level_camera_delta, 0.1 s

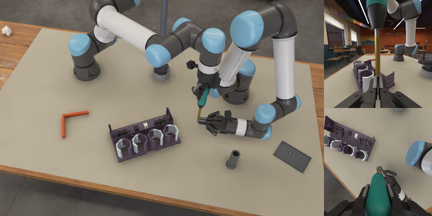R 170 919 741, 0 100 1, 73 0 68, 36. L 191 1119 739, -98 -1 19, 19 0 98, 3. Camera 2011, 0 81 59, 100 0 0

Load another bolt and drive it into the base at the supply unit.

R501500501500457500491 L500500500500500500501
